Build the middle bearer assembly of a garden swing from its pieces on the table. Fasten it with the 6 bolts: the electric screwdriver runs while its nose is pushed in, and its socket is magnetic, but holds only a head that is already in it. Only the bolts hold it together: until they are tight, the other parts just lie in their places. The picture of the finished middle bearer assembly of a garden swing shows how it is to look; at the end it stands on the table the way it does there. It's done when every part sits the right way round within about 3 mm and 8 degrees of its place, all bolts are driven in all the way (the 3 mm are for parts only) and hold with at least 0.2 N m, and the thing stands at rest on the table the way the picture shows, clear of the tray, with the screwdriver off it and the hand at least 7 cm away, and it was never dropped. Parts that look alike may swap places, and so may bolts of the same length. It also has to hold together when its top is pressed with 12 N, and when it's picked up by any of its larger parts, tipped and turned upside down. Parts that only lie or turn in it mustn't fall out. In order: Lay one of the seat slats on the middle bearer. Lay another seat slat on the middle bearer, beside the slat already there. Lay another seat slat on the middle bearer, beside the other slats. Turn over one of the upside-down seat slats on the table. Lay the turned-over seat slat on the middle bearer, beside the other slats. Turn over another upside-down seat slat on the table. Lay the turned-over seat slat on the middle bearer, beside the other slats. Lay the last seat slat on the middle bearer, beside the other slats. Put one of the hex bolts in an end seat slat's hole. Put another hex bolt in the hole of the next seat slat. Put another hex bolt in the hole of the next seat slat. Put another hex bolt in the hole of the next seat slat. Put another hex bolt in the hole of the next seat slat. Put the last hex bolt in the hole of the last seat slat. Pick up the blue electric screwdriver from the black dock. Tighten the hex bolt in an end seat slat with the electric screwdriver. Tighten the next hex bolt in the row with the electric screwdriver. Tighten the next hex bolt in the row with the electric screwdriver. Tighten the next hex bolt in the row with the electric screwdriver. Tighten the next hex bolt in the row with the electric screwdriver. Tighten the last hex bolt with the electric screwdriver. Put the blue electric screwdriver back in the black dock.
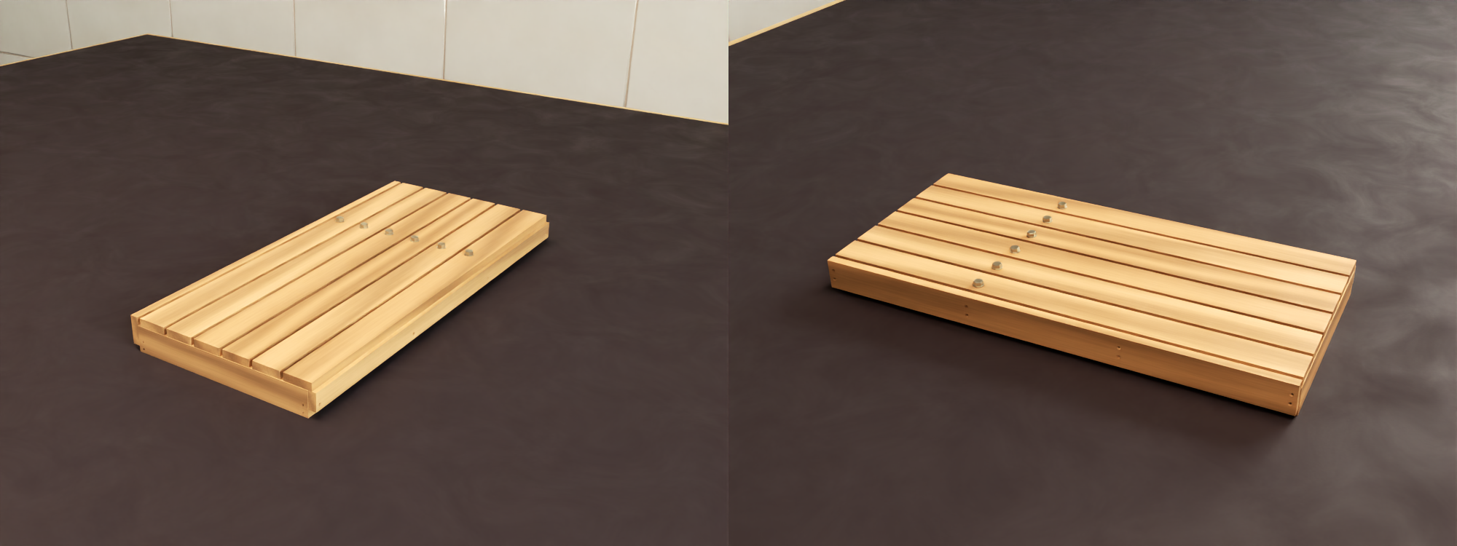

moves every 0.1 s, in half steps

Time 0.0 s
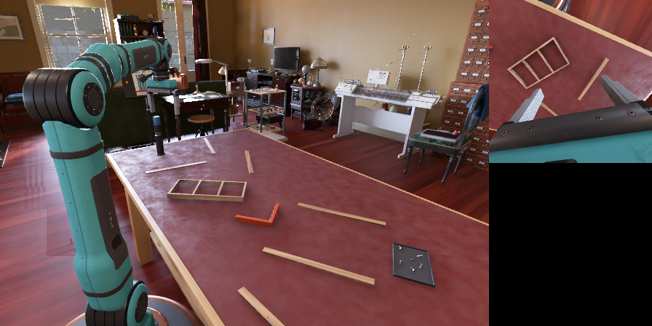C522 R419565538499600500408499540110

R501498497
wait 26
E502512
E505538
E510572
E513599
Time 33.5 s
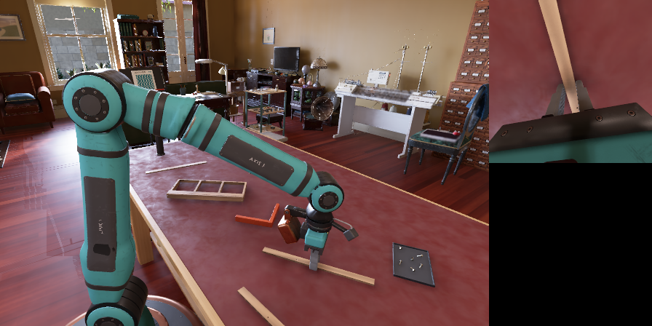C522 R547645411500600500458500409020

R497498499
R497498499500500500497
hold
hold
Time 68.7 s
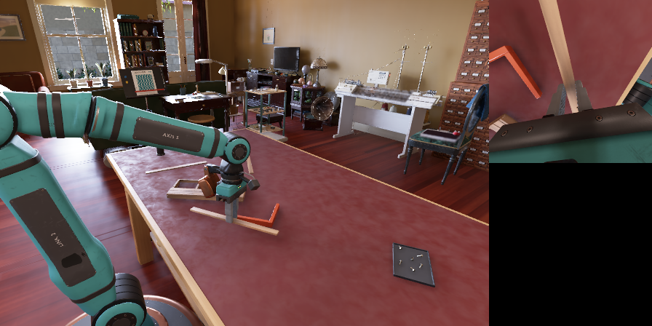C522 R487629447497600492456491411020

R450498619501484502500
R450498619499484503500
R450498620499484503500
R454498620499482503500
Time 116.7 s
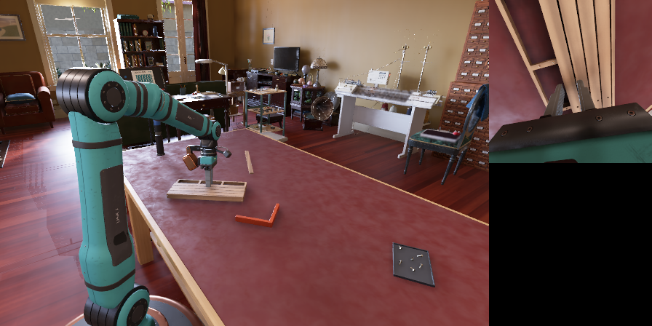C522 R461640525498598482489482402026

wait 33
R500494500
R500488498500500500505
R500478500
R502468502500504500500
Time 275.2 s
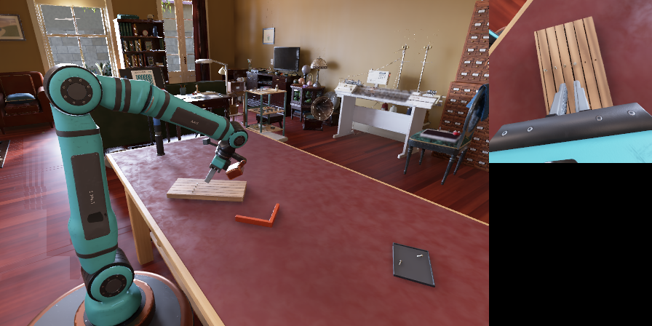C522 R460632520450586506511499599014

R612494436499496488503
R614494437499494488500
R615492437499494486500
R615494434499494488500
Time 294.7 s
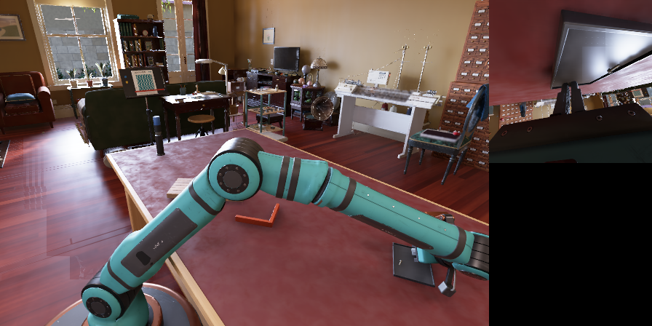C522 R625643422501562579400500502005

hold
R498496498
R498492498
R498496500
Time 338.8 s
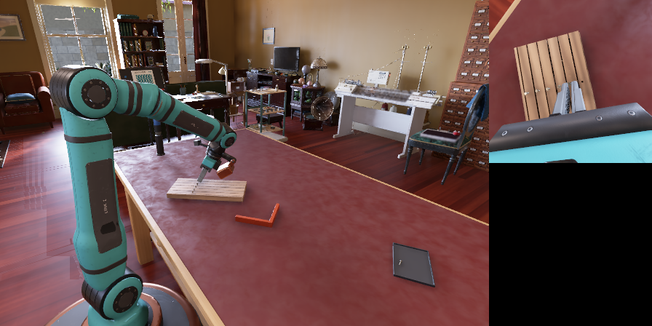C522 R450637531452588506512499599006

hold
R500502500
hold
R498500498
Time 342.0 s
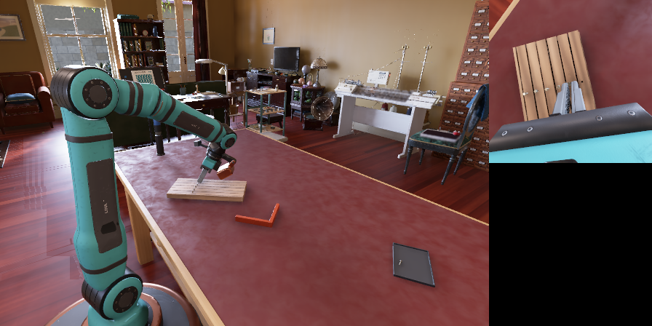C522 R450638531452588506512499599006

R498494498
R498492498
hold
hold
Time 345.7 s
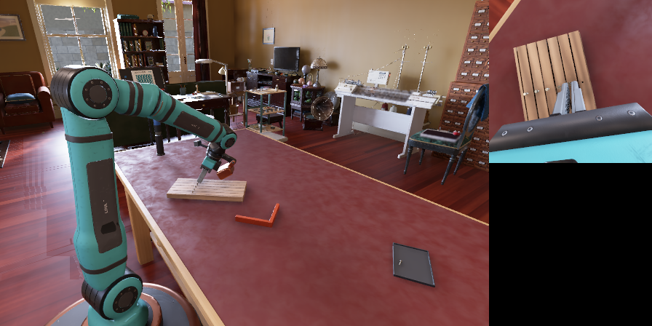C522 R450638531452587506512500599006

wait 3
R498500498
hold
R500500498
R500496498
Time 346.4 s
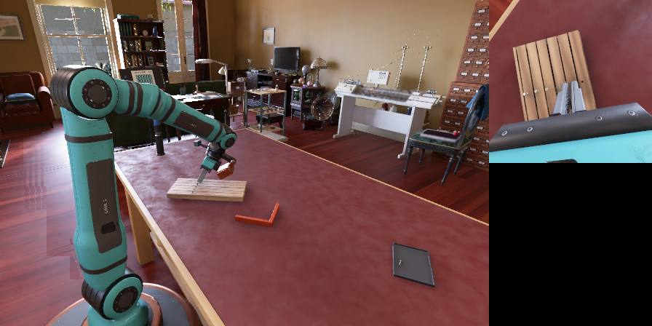C522 R450638531452588506512499599006

R502494500
hold
R500494498
hold
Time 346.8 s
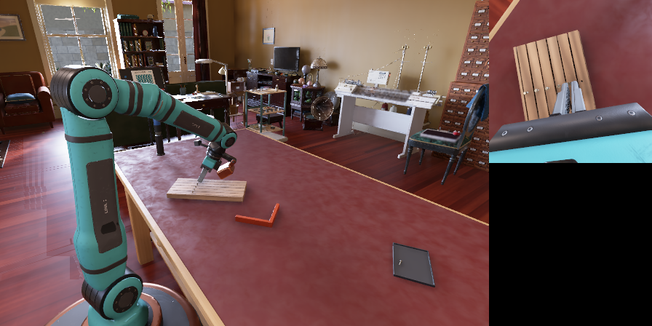C522 R450637531452588506512499599006

R498496498
hold
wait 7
R500500500
R498500500
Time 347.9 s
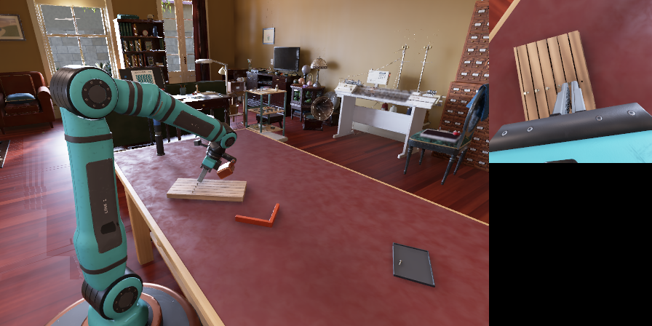C522 R450637531452588506512499599006

R498500498
hold
hold
R500498498
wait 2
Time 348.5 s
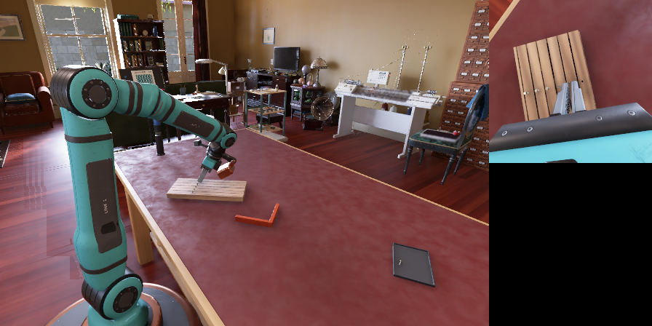C522 R450637531452588506512499599006

R500498500
hold
R500500500
hold
R498500498
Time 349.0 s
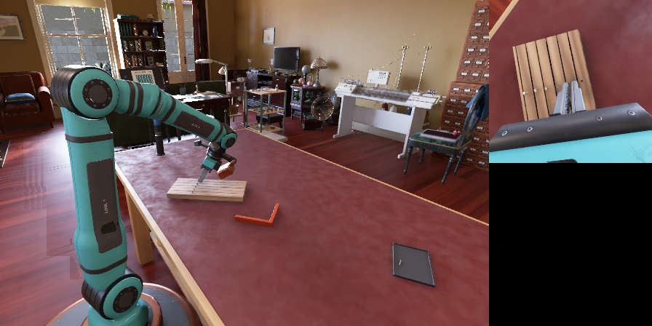C522 R450638531452588506512499599006

R496498498
hold
R498498498
R500500498
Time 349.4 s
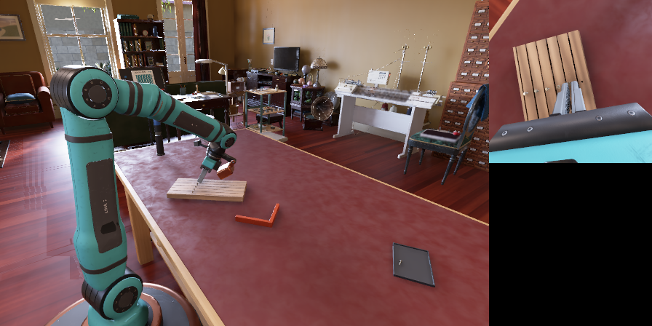C522 R450638531452588506512499599006

hold
hold
hold
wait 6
R500500500500500500514
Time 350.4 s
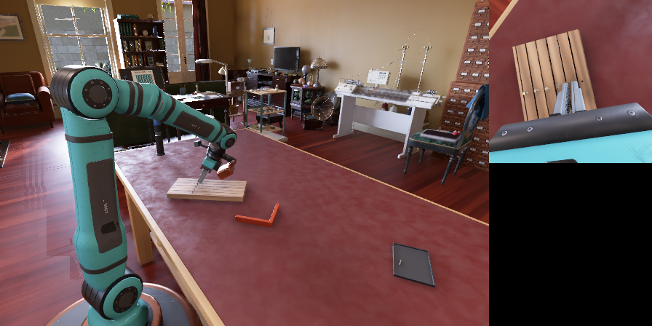C522 R450638531452588506512499599007

R498498500500500500505
hold
R498496498500500500494
hold
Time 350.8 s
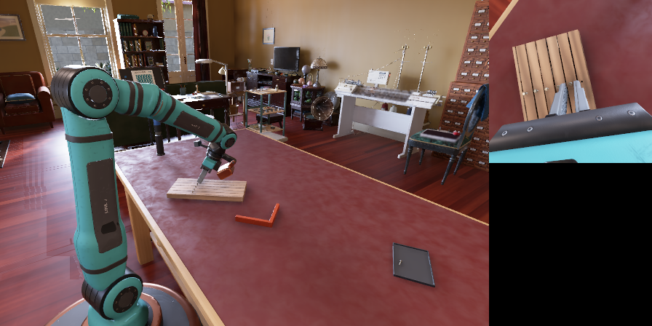C522 R450638531452588506512500599014

R500498498500500500497
hold
hold
hold
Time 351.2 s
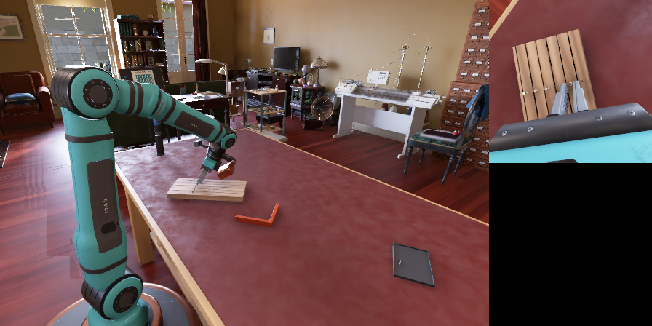C522 R450638531452588506512500599011

hold
hold
hold
hold
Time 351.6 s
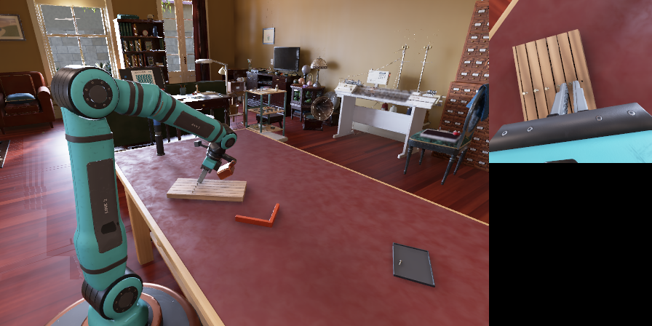C522 R450638531452588506512500599011

hold
hold
hold
hold
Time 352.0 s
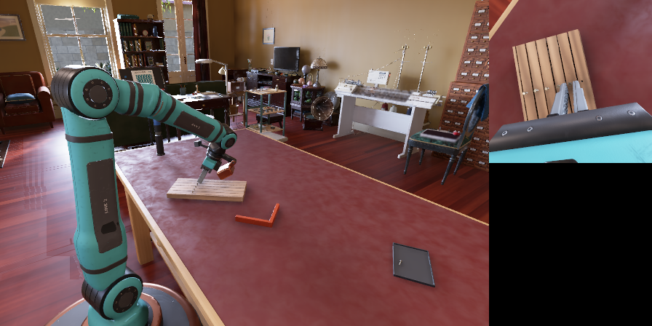C522 R450638531452588506512500599011

hold
hold
R498494498
R498490498500500500503
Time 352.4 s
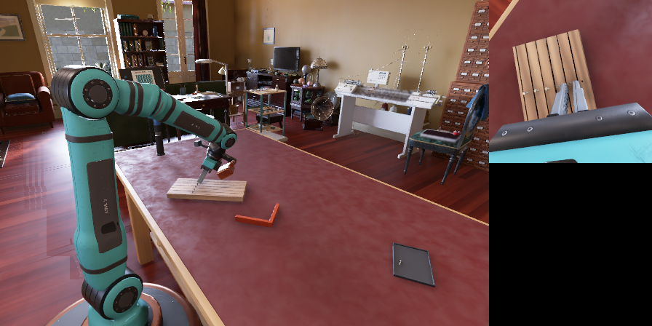C522 R450638531452588506512500599011

R502484496
R505480493500502498505
R518476486500510498500
R534474478500516496500
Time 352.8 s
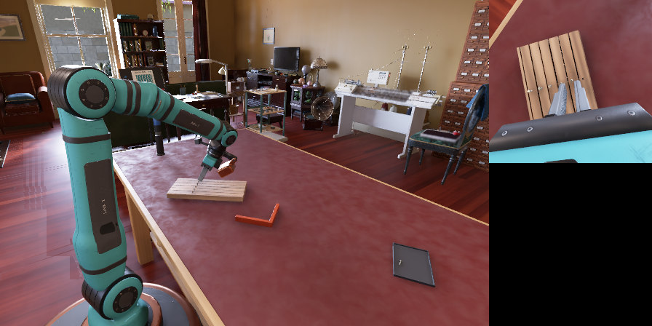C522 R452634530453588507515500599016

R555478462499526496500
R574484447499536494500
R591490435498544492500
R599494428497550490505
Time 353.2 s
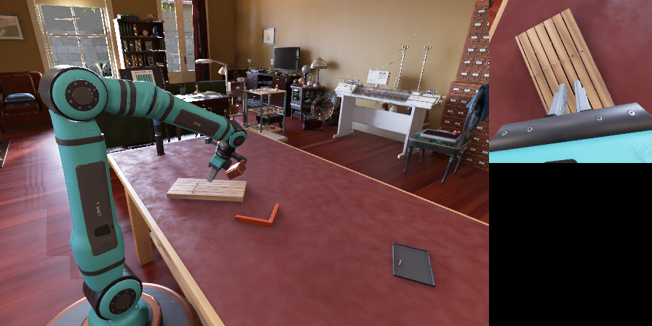C522 R463632522457589515532499595016

R605498424494552489500
R608500421493552490500
R609500420493552490497
R609500422494552490500
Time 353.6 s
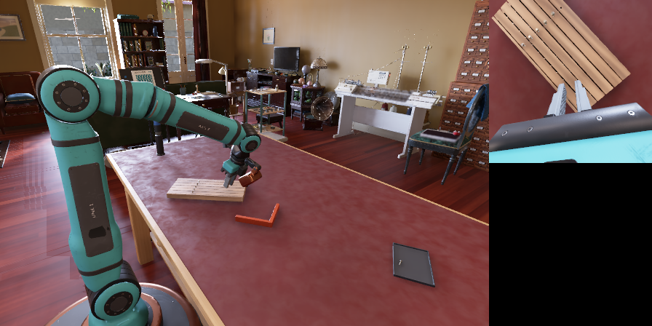C522 R484632507470592525563500578018

R609500421493554490500
R610500422492554491500
R612502419490554493500
R610502419489552494500
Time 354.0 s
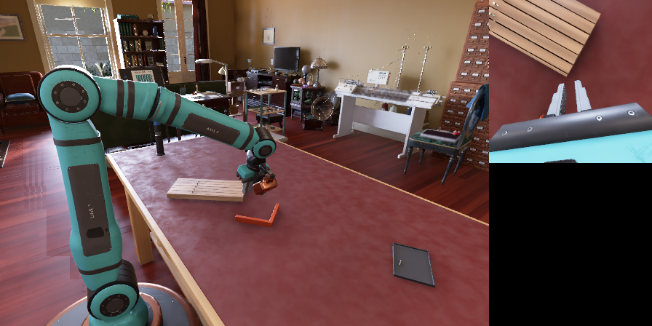C522 R503632494482594529584500554018

R610502418490552493505
R608502417490552494500
R611504418489554495500
R610504421491554496500
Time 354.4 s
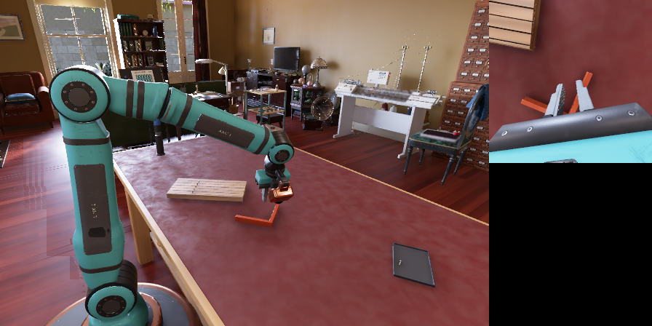C522 R520633481492596528596500529023

R610504420490554497500
R607504420488552498500
R607504419488552498500
R608502419488552499503
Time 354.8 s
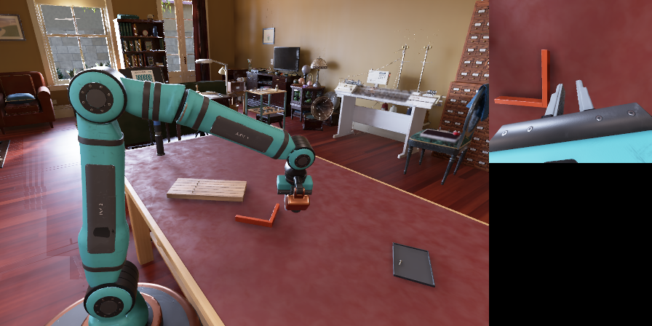C522 R539634468501597523600500497023

R608500417490554500500
R610500416490554501497
R606498415490554502500
R605496415488554503500
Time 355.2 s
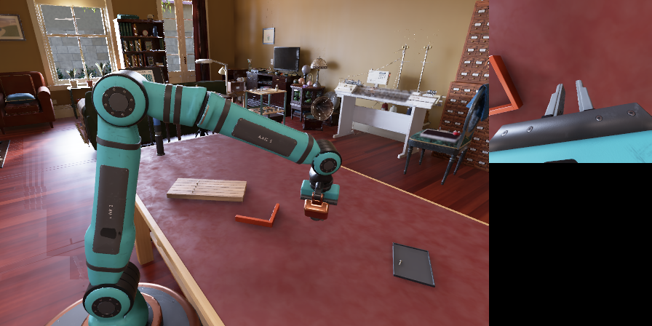C522 R560634452506599516593501462023

R603494414489554504500
R604494415491552504500
R605498414491552505500
R607500416491552504504
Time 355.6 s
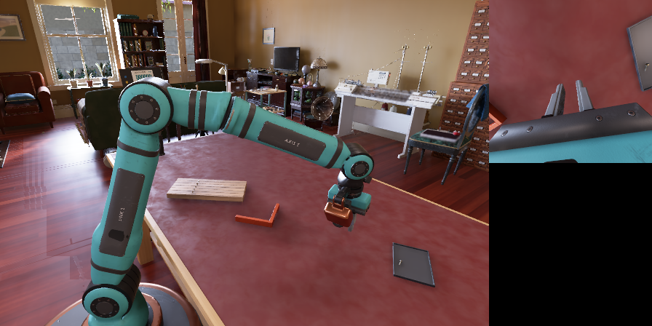C522 R576634439506599510579501438023

R604500416491554505500
R601500418491554505500
R594502418495552506500
R591506421495548506500
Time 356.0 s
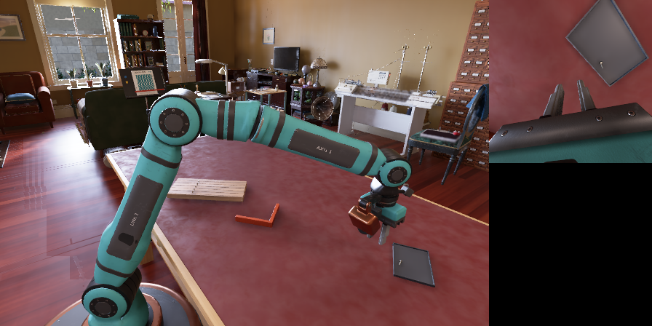C522 R596634423504600503552500414027

R581510431496542507500
R570512445497536505500
R550514460498526504503
R532516474499516502500
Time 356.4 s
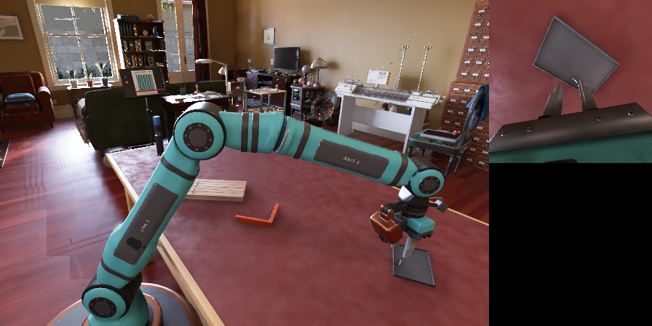C522 R608637413500600501533501406030

R516516487498508499495
R504512493
R499506496
R499502497500500500500
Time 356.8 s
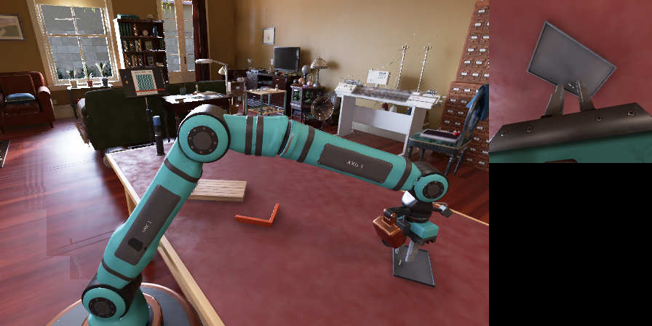C522 R610639412501600500531500405025

R498500499
hold
hold
hold
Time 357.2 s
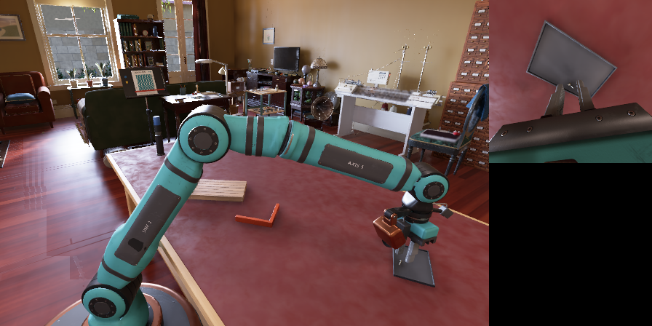C522 R610640412500600500531500405025

hold
hold
hold
hold
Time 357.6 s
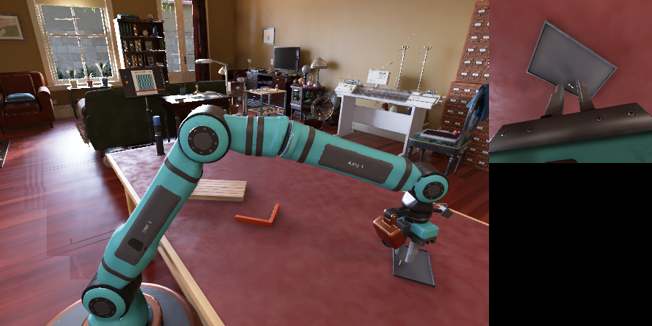C522 R610640412500600500531500405025

hold
hold
hold
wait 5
R498500499500498500500
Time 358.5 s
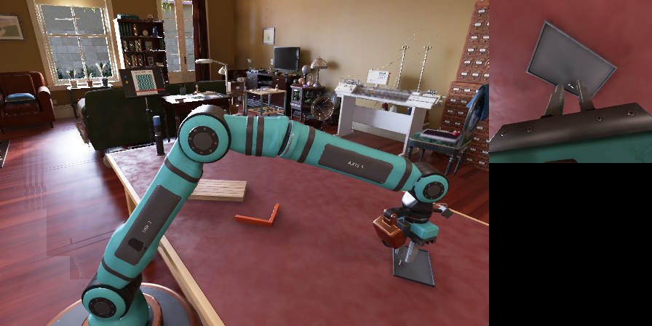C522 R610640412500600500531500405025

R497506501500496500497
R499514502500494500500
R499518502500492500497
R500518500
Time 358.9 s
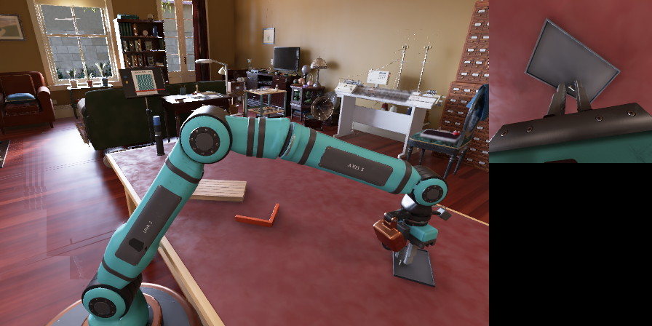C522 R610643412500600500535500406018

R500514500501496498500
R500508500
hold
R498500499
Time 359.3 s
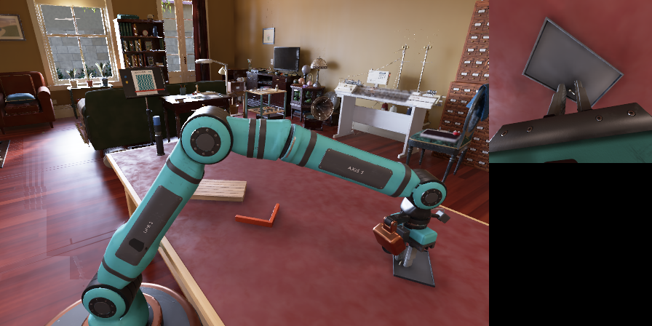C522 R610645413501600500536500407018

R498498499500500500497
hold
R498496499500500500497
hold
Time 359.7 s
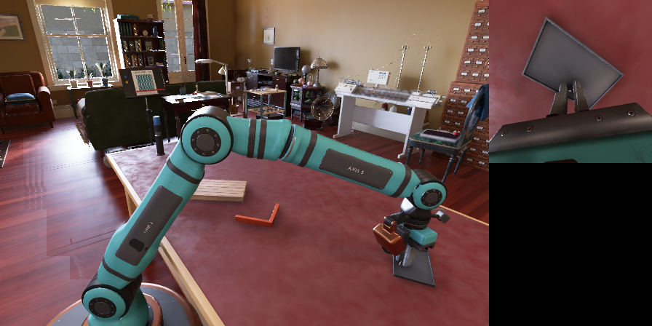C522 R610645413501600500536500407012

R496496499500500500497
hold
R498496499500500500497
hold
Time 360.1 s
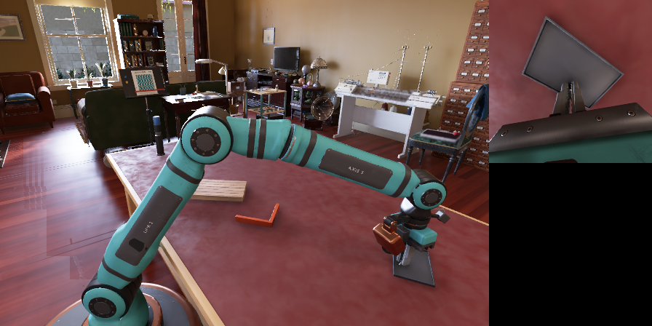C522 R610645413501600500536500407006

hold
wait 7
R497492497
R499486497500496500500
R499480497500486500500
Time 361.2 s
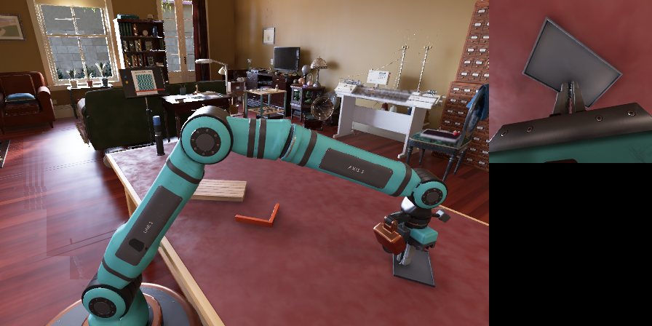C522 R610644412501600500537500407006

R501480496500472500500
R506484496500456500500
R509490495500442500500
R509496496500432500500
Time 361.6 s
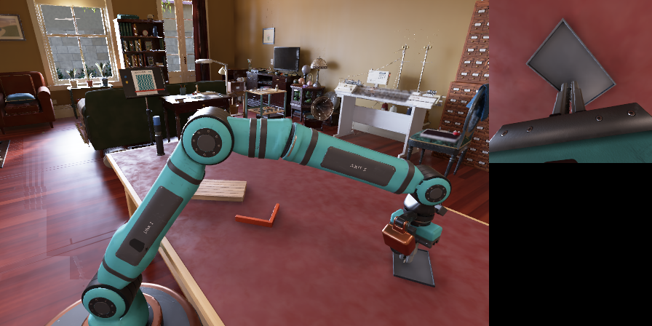C522 R612642412500600500561500420006

R508498496500432500500
R507502495501442498500
R504508496501458499500
R502512496
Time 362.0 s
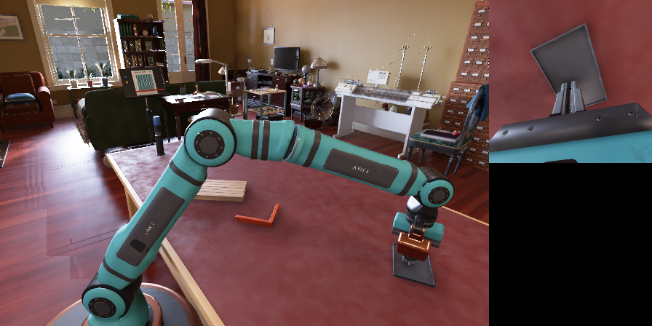C522 R613643411501600501583500444006

R500512497500490500500
R499508498
hold
hold
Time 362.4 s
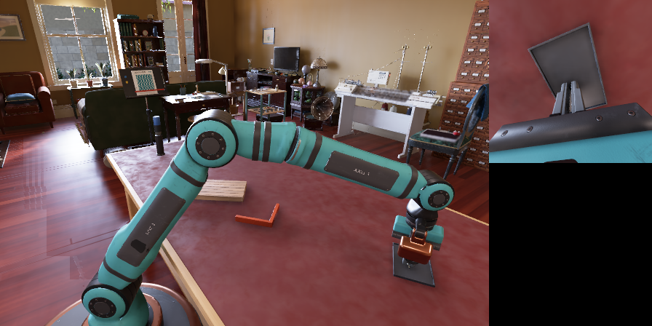C522 R613645411500600501584500446006

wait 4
R499498498500500500506
hold
hold
R497496499
hold
hold
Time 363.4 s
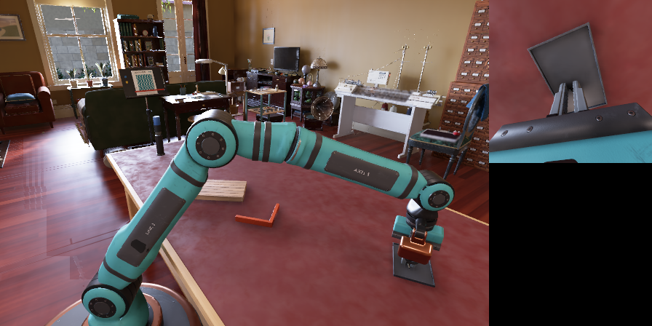C522 R613645411500600501584500446012

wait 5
R498494501
R498490501
R497486499497496502500
R494482499490494504500
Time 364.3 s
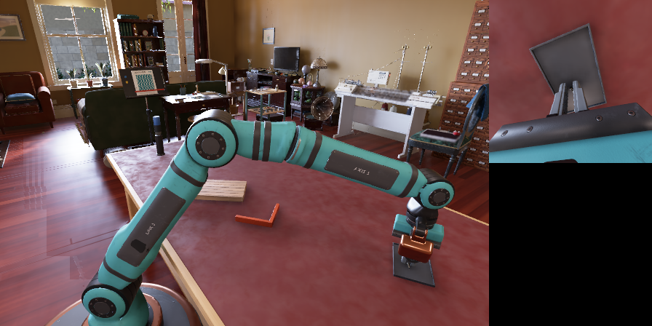C522 R613644411500600500585500447012

R494480499482488509500
R494480501473484514504
R494482501463476520500
R493486499453470522500
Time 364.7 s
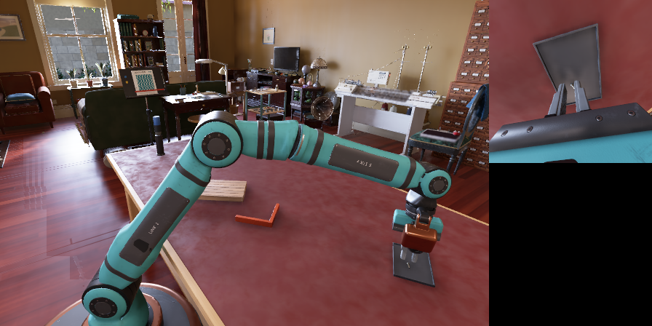C522 R613641411493599486589500455016

R491486500446466523500
R493488499442464522500
R496488500438464517500
R496488501437464514500
